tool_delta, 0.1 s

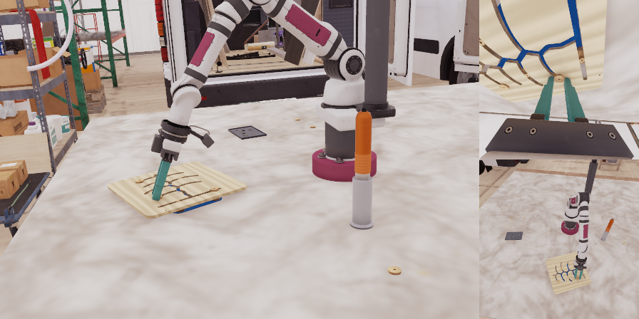R -221 404 1033, -37 93 -7, 18 0 -98, 21. Camera 443, -2 31 95, 100 6 0

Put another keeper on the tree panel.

R500500500500500500515
